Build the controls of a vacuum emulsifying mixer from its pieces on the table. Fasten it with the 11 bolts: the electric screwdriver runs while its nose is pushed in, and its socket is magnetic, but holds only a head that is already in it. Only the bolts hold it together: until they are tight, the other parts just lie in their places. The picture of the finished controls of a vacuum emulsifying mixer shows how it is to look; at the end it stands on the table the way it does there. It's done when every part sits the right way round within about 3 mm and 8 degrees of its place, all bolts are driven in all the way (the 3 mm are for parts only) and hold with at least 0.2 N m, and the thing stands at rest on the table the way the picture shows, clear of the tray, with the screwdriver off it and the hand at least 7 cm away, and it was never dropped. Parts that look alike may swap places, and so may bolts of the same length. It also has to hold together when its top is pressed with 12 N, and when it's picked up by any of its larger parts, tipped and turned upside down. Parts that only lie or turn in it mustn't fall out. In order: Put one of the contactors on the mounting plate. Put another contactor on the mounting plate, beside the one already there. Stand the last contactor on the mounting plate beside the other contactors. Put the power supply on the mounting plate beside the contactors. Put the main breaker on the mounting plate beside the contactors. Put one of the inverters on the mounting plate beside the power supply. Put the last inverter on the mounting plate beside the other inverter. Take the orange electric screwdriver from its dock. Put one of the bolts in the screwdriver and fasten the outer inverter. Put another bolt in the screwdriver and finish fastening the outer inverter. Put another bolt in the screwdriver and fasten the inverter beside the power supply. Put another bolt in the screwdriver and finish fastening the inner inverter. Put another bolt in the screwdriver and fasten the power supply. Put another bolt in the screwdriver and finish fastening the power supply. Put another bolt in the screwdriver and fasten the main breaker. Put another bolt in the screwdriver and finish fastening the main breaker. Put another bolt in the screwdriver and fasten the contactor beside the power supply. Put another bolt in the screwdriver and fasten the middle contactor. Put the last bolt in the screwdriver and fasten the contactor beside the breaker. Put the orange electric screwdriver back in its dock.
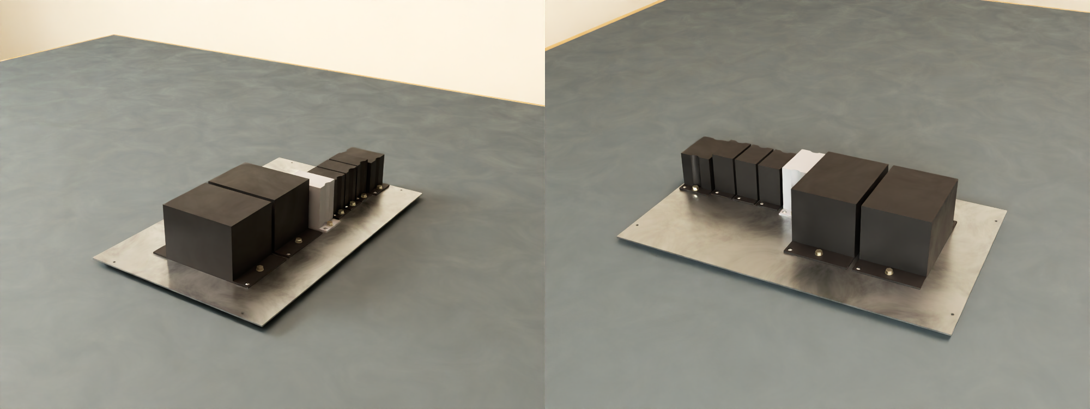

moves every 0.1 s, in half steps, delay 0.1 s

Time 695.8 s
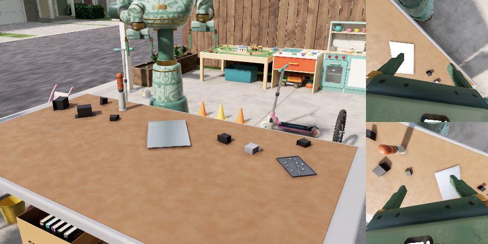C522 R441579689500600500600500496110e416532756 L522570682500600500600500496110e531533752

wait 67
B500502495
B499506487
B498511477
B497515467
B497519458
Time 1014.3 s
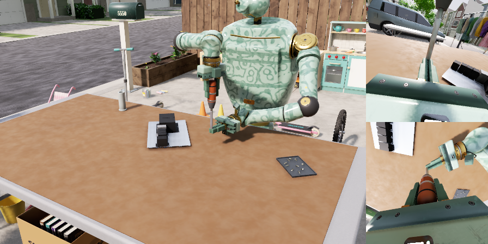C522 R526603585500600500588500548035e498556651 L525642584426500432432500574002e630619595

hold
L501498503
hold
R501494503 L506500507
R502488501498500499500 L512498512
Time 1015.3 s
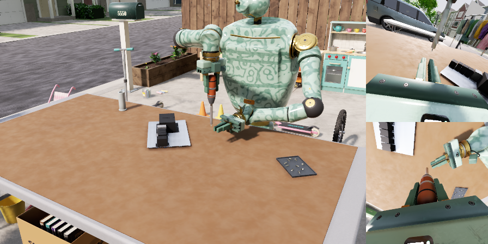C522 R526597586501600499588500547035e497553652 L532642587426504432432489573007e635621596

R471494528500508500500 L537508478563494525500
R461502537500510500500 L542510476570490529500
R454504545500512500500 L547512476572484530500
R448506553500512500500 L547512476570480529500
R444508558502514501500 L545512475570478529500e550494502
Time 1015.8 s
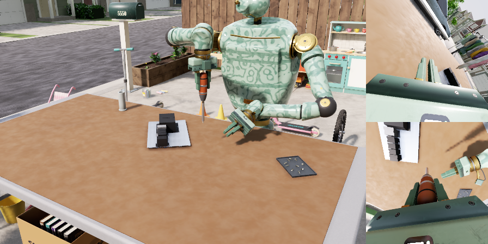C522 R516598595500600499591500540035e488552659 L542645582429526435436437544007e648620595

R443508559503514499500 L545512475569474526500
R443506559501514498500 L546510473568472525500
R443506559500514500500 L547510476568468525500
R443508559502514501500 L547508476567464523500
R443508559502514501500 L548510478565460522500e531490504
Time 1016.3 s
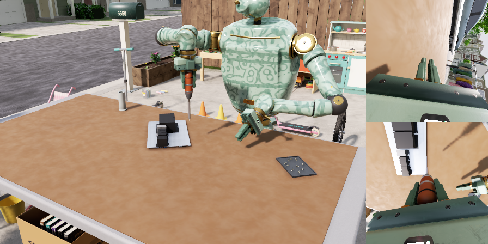C522 R501600609500600499596500529035e474553675 L554648575436549441453414480007e661619597

R442508561500514500500 L548510478563458521500
R441508563500516500500 L549510477561454520500
R441506563501516498500 L549510477560452517500
R442504561503514499500 L551510476559450515500
R443504559502514501500 L551510476558448514500
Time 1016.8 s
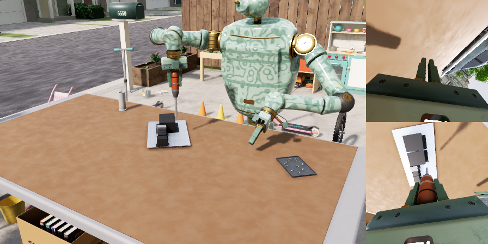C522 R486603625501600499599499516035e466555693 L567651569447569451488437424007e668617598

R441506559500514500500 L551508476554444512500
R440506558500514500500 L551508476552442511500
R442506557500514500500 L551508477551438509500
R448506553500512500500 L551508477548436505500
R454506547502512501500 L549508477545436504500
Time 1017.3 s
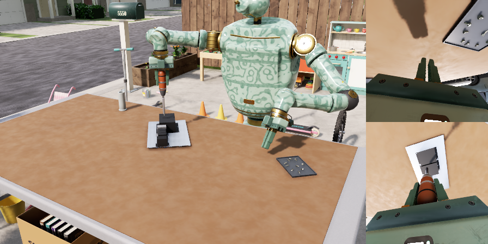C522 R471605640501600499600499503035e462558710 L580653563461585464539480410007e672615598

R460508538502510501500 L549506477543434503500
R471514528500508500500 L551506477541432502500
R480524519 L550506479538430498500
R488534512500502500500 L548506478536428495500
R493542506 L549506477535428492500
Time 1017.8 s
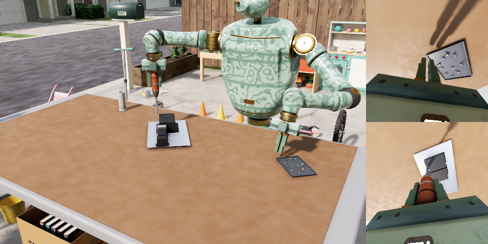C522 R462610648501600499600499497035e461561720 L593655557477595479585509448007e672612596

R499544502 L551506477531428490500
R504540502 L551506480527426489500
R504530502 L548504483522432486500
R502518501 L543502485518440486500
R500508500 L532502489513456491500
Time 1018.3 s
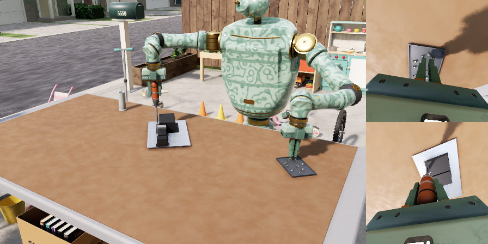C522 R462621648501600499600499496035e461565721 L605657551495600495599506511007e671607591

L521502492508470493500
L512500497504484495500
hold
hold
L500500500
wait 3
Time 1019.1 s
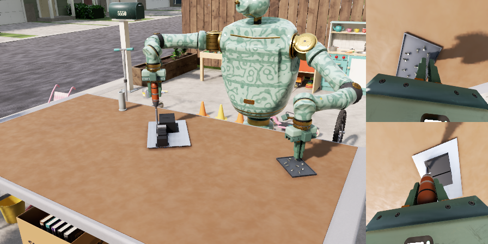C522 R462621648501600499600499496035e461566721 L609657550500600500595500530007e670605590

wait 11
R505498503
R509500504
R507502503
R504502502
R502502501
R502504501
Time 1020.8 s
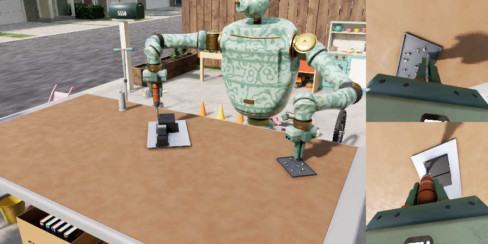C522 R463622648501600499600499496035e461566721 L609657550500600500595500530007e670605590

R502504501
R502502501
R502500501
R503500499
R501500498
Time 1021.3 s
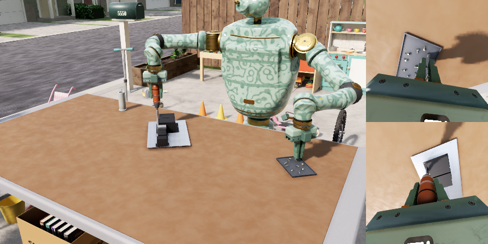C522 R463624648500600499600500496035e461566721 L609657550500600500595500530007e670605590

hold
R499500502
hold
R500500504
hold
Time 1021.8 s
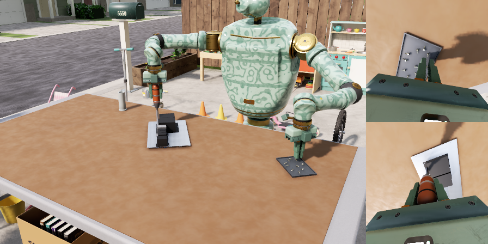C522 R463624648501600499600499496035e461566721 L609657550500600500595500530007e670605590

hold
R502498501
R501498498
hold
hold
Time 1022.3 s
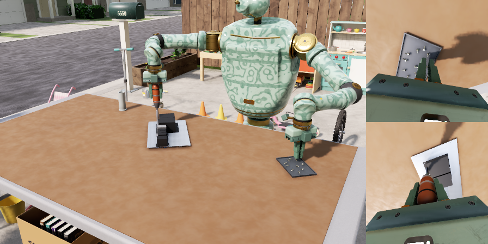C522 R463624648501600499600499496035e461566721 L609657550500600500595500530007e670605590

hold
hold
Re501528503
R502502501
R501508503
R502510501
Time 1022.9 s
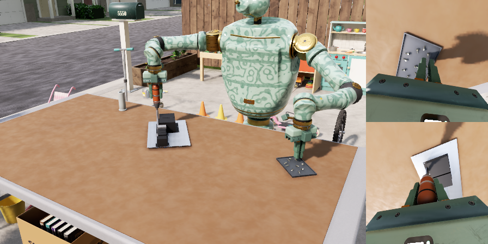C522 R463624648500600499600500496035e461570721 L609657550500600500595500530007e670605590

R500510500
R500508500
hold
hold
R500508500
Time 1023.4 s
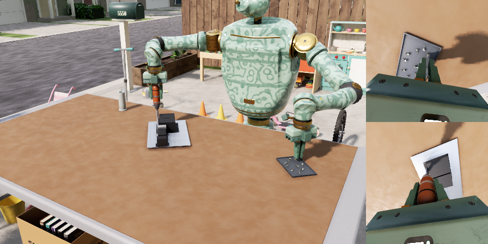C522 R463625648500600499600500496035e461570721 L609657550500600500595500530007e670605590

hold
hold
hold
hold
R502508501
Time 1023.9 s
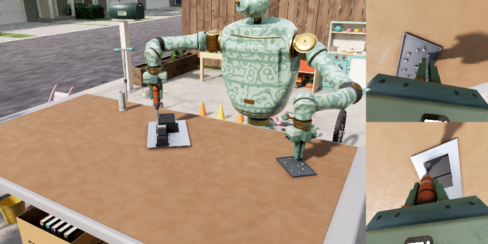C522 R463625648500600499600500496035e461571721 L609657550500600500595500530007e670605590

hold
hold
hold
hold
R500508500
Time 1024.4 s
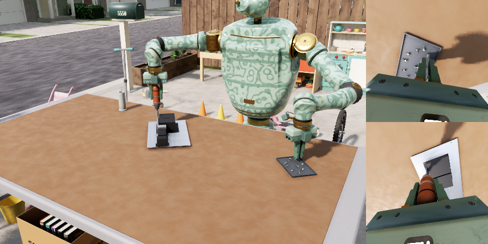C522 R463625648500600499600500496035e461571721 L609657550500600500595500530007e670605590

hold
hold
hold
hold
R501508503
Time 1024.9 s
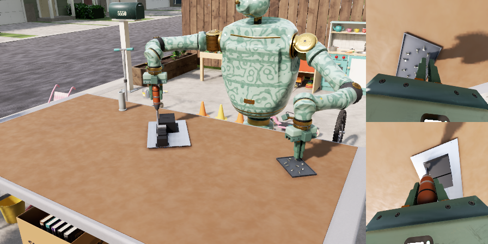C522 R463625648500600500600500496035e461571721 L609657550500600500595500530007e670605590

hold
hold
R500508500
hold
hold
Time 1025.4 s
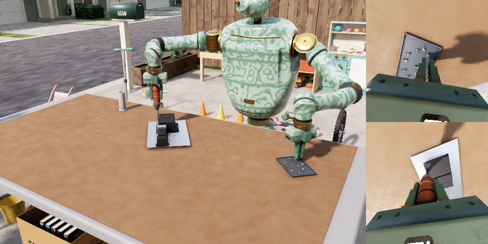C522 R463625648500600499600500496035e461571721 L609657550500600500595500530007e670605590

hold
hold
hold
hold
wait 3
Re502526501
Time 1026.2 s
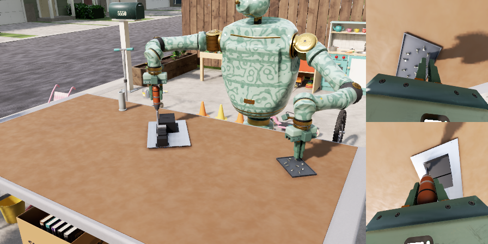C522 R463625648500600499600500496035e461571721 L609657550500600500595500530007e670605590

hold
hold
hold
hold
hold
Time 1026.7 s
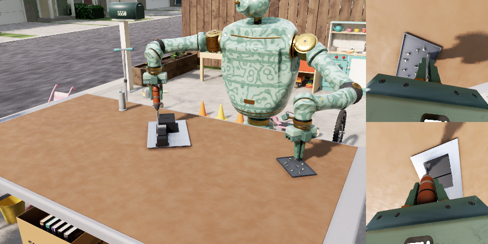C522 R463625648500600499600500496035e462574721 L609657550500600500595500530007e670605589

hold
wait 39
R500504500 L500504500
R500498500 L499514502500502500500
R502490501 L498522504
R502484501 L498524504
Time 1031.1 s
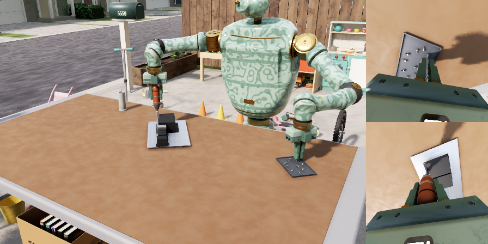C522 R463625648501600499600499496035e462574721 L609658550500600500595500530007e670605590

R500476500 L501518503
R498466499 L504510502
R498462499 L502502501500500500493
R498454499
R498444499 L500502500
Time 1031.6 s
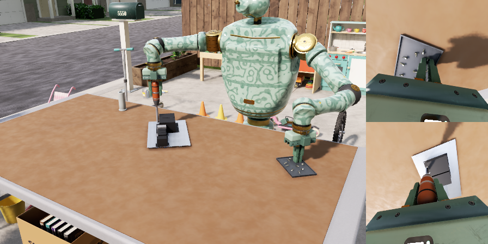C522 R463619648501600499600499496035e461571721 L609662550500600500596500529002e670607591

R497434501
R499438502
R500456500
R501476498
R501488498
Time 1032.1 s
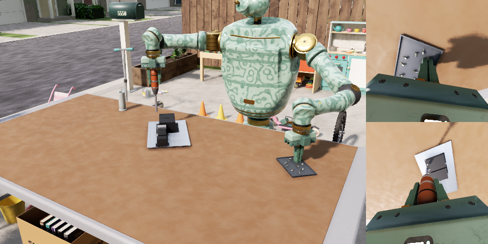C522 R462605648501600499600499496035e461565719 L609662550500600500596500529002e670607591

hold
hold
hold
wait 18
L502498501
L502488501
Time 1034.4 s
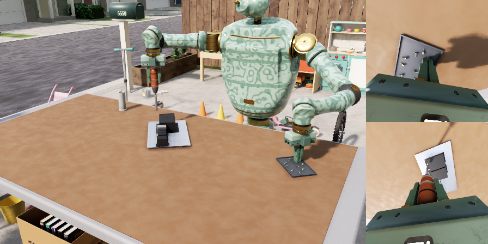C522 R462604648501600499600499496035e461565719 L609662550500600501596500529002e670607591

L499478502499504502500
L494472504496510503500
L487476505494520504500
L476484509492534507500
L465492512486548511500
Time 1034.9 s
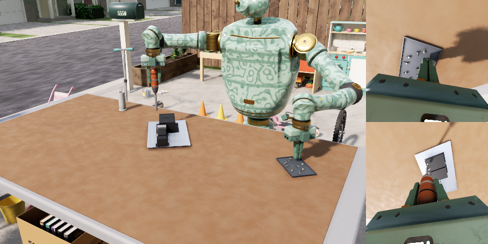C522 R462604648501600499600499496035e461565719 L608657551498600498598502522002e671605590

L457494517481562513500
L449492518474570512500
L449492520473572511500
L448492522469572510500
L448492522465572508500
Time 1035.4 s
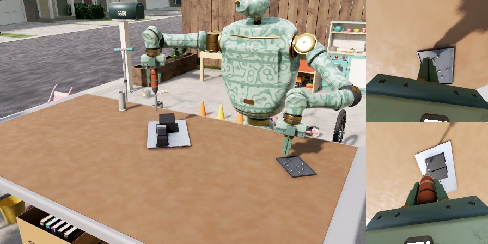C522 R462604648501600499600499496035e461565719 L596655555484598485594510467002e671609593

R503498499 L448490522463570504500e497524516
R506496496 L448490522462568502500
R513494491500496500500 L449492523459568498500
R522492482499492502500 L450492521455566496500
R532492471499490502500 L450492521453564496500
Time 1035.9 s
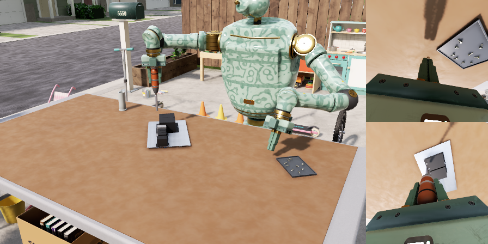C522 R463604647501600499600499497035e461565718 L582653560467589469555492417002e670614596

R541492460500486500500 L450492521452562495500
R549490452500484500500 L450490521449560491500
R553488448500480500500 L449490520446558488500
R557488445500480500500 L449490520444556487500
R560490444498480499500 L449490523442552486500
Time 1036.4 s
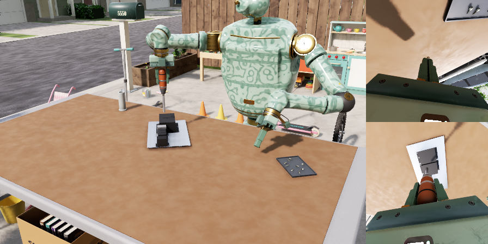C522 R474602636500600499599500511035e462563706 L569651565452575455503450414002e668617597

R560490442498480499500 L451490523441550483500
R560488442498478499500 L451488523440548483500
R560486444500478500500 L450488521438544482500
R559486446500480500500 L452488522435540478500
R559486446500480500500 L452486522433538477500
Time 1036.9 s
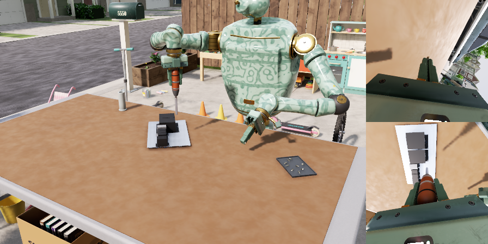C522 R490600621501600500596499529035e467561688 L556649571439556444461417459002e662619597

R559488446498480499500 L452488522433536477500
R558486443497478501500e537502436 L452488522433532477500e458498491
R558486443497480501500 L451488523431528474500
R558486443500480500500 L453488524429524473500
R558486443500480500500 L452488526429520473500
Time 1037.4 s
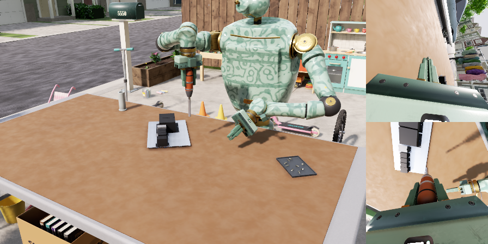C522 R505597607501600500589500546035e476560671 L543646576431534436440425526002e651620595

R560488444498478499500 L452486526429516473500
R559490446497480501500 L453486524430514471500
R554492451497482501500 L457488522433510473500e443494495
R546490455497484501500 L461490517440506476500
R535492463498486499500 L469492514454504480500
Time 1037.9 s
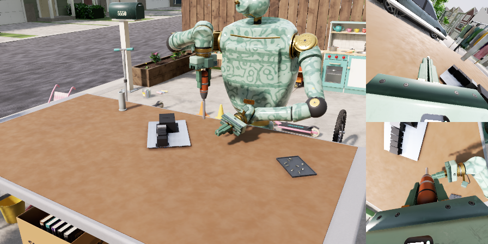C522 R520595592501600500579500562035e490558656 L530643582427510432433474569002e637620595

R525498474498490499500 L480494510470502488500
R517508484500494500500 L490496506483500494500
R510518489 L497498505493500497500
R504524495
R502520501
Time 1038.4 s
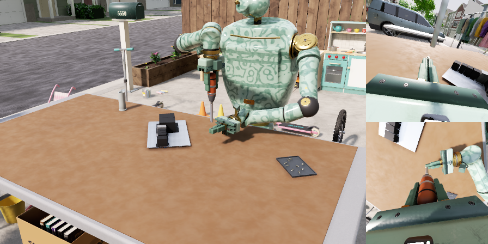C522 R526597585501600500573499568035e499560650 L525642584426500432432500574002e630620595

R501510503 L500498500
hold
hold
hold
hold
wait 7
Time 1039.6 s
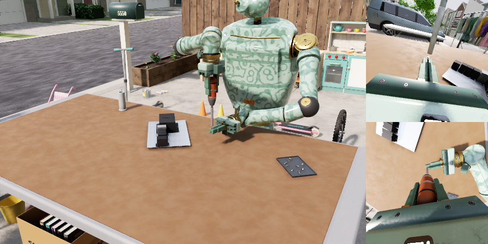C522 R526600585501600500574499568035e498562650 L526642584426500432432500574002e630620595

hold
R500500500
R496504498e501514498
R496508498
R498508499
R502504501
R501502503
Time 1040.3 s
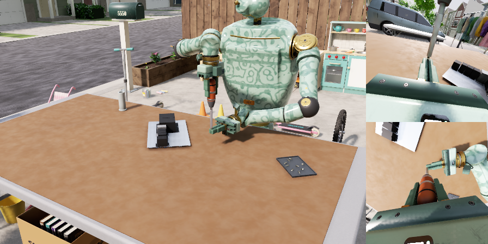C522 R526602585501600500574499568035e498564650 L525642584426500432432500574002e630620595

R500502500
R498500499
R499498502
R500498504
R502498505
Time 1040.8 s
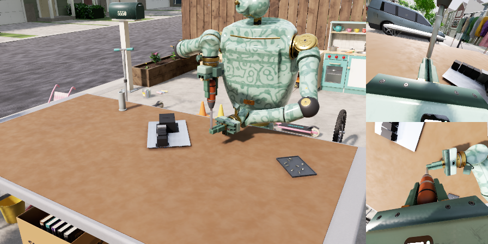C522 R526603585501600500574499568035e498565650 L525642584426501432432500574002e630620595

R505498504
R506498501
R505498498
R503498499500504500500
R499500502498512499500
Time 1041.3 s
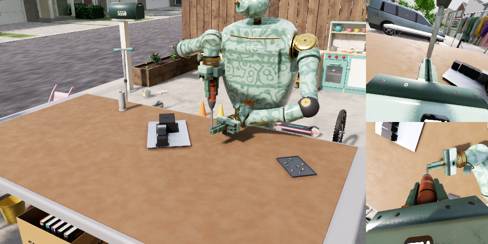C522 R526603585500600500574500568035e498565650 L526642584426500432432500574002e630620595

R498500504498530499500
R498502504500550500500
R499502502500566500500
R501502503500576500500
R501502503500580500500
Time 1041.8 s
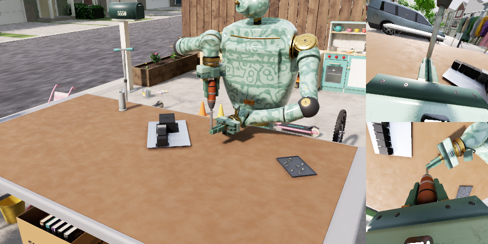C522 R526603585501600499594499533035e497562651 L526642584426501432432500574001e630620595

R502502501500582500500
R502500501500584500500
R502500501500586500500
R500500500500584500500
R499500502500582500500
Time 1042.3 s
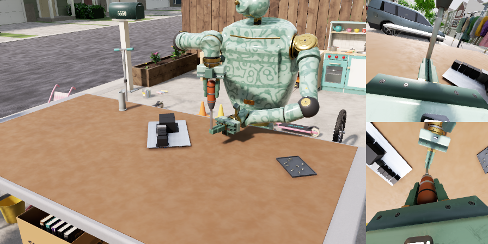C522 R526604585500600499591499459035e497556651 L526642584426501432432500574001e630620595

R501500503500578500500
R501500503499568502500
R501500503502544501500
R501500503502510501500
R501500503502472501500
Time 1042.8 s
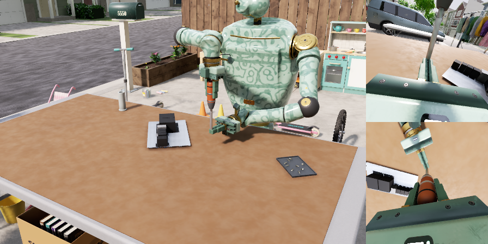C522 R526604585500600499556499417035e498550652 L525642584426501433433500574001e630620595

R501500503502442501500
R499500502500426500500
R499500502500416500500
R499500502502420501500e497532496
R499500502502430501500 Le499496502
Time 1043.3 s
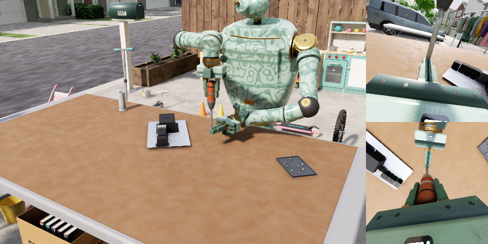C522 R526604585500600499592499461035e497554652 L525642584426501432432500574001e630620595

R499500502500454500500
R501498503500478500500
R501502503
hold
hold
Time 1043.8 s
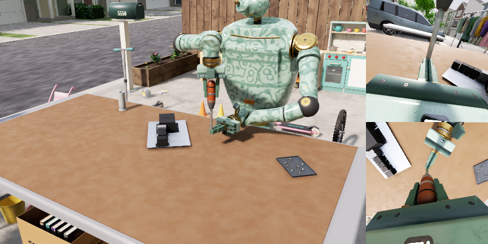C522 R526604585501600499599499488035e497558651 L526642584426501432432500574001e630620595

hold
R501498503499494502500
R501498503499484502500
R502498501500466500500
R500498500502450501500
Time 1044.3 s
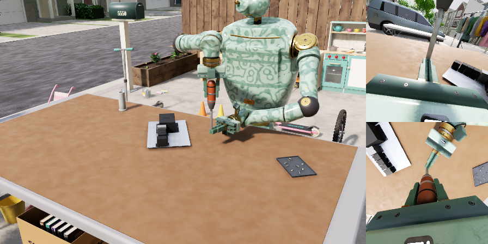C522 R526604585500600498600500495035e497559651 L525642584426501432432500574001e630620595

R500498500502440501500 L502498501499500502500
R501498503500438500500
R501498503500448500500
R501498503500464500500
R501498503500480500500
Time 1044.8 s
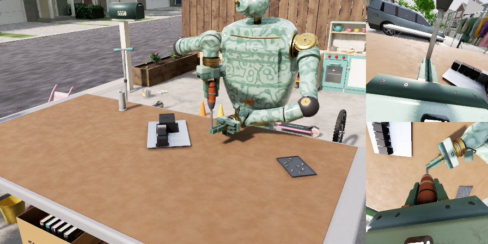C522 R526604585501600499590499543035e497562651 L526642584426500432432500574001e630620595

hold
hold
hold
hold
hold
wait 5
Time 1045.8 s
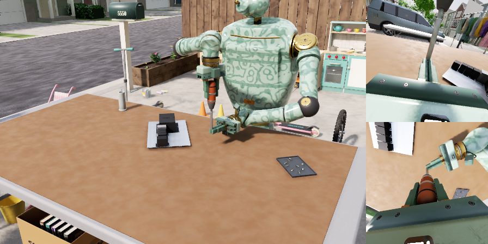C522 R526604585501600499588500548035e497563651 L526642584426500432432500574001e630620595

hold
hold
hold
hold
hold
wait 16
